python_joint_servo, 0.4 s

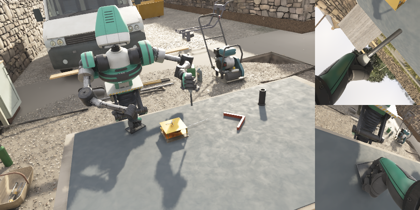R joints 76 11 -79 61 95 -103 -106, 465 -34 759, 1 -17 -99, -94 34 -7, 4, tips 18 33 106, 18 60 107, 6 43 74, -10 40 66, -22 39 59. L joints 31 68 -21 118 -1 -39 -22, 628 376 1035, 77 64 -2, -64 77 6, 0, tips 35 -65 102, 20 -38 68, 5 -37 68, -9 -32 64, -22 -31 61. Torso joints 202. Base. Camera 1677 -82 1563, -86 17 -47, 26 95 -14
right.servo_j([1.329, 0.193, -1.372, 1.060, 1.650, -1.796, -1.856])
right.gripper.move(0.004)
right.move_thumb(0.018, 0.033, 0.106)
right.move_index(0.018, 0.060, 0.107)
right.move_middle(0.006, 0.043, 0.074)
right.move_ring(-0.010, 0.040, 0.066)
right.move_little(-0.022, 0.039, 0.059)
left.servo_j([0.533, 1.189, -0.374, 2.053, -0.020, -0.678, -0.377])
left.gripper.move(0.000)
left.move_thumb(0.035, -0.065, 0.102)
left.move_index(0.020, -0.038, 0.068)
left.move_middle(0.005, -0.037, 0.068)
left.move_ring(-0.009, -0.032, 0.064)
left.move_little(-0.022, -0.031, 0.061)
torso.move(0.202)
base.move(0.000, 0.000, 0.000)

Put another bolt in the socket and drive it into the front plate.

right.servo_j([1.326, 0.195, -1.374, 1.061, 1.647, -1.793, -1.856])
right.gripper.move(0.000)
right.move_thumb(0.018, 0.039, 0.104)
right.move_index(0.018, 0.056, 0.105)
right.move_middle(0.006, 0.043, 0.069)
right.move_ring(-0.010, 0.040, 0.061)
right.move_little(-0.021, 0.039, 0.056)
left.servo_j([0.537, 1.192, -0.376, 2.054, -0.010, -0.681, -0.379])
left.move_thumb(0.034, -0.069, 0.100)
left.move_index(0.021, -0.044, 0.056)
left.move_middle(0.005, -0.043, 0.057)
left.move_ring(-0.009, -0.042, 0.055)
left.move_little(-0.023, -0.041, 0.047)
